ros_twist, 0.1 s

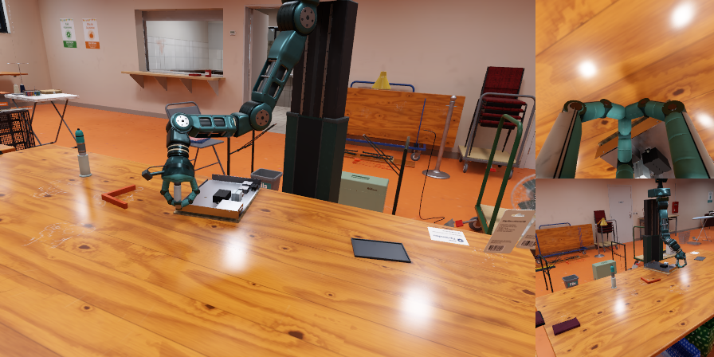R 519 -82 65, 0 0 -100, -69 -72 0, 0, tips 0 -8 136, 7 4 136, -7 4 136. Base. Camera 1091 663 494, -76 -56 -34, -61 79 5

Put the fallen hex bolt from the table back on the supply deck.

twist: {linear: {x: -0.030, y: -0.009, z: 0.000}, angular: {x: 0.00, y: 0.00, z: -0.09}}
gripper: {position: 0.000}
thumb: {thumb_x: 0.000, thumb_y: 0.000, thumb_z: 0.000}
index: {index_x: 0.000, index_y: 0.000, index_z: 0.000}
middle: {middle_x: 0.000, middle_y: 0.000, middle_z: 0.000}
cmd_vel: {linear: {x: 0.000, y: 0.000}, angular: {z: 0.00}}
